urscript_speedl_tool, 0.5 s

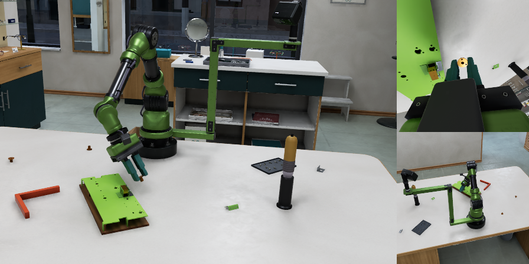R -162 539 1217, 48 88 -8, 71 -33 62, 20. Camera 612, 1 31 95, 100 -4 0

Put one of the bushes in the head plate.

speedl(in_tool([0.041, -0.076, -0.031, 0.28, 0.52, 0.53]), a=5)
rq_move(254)
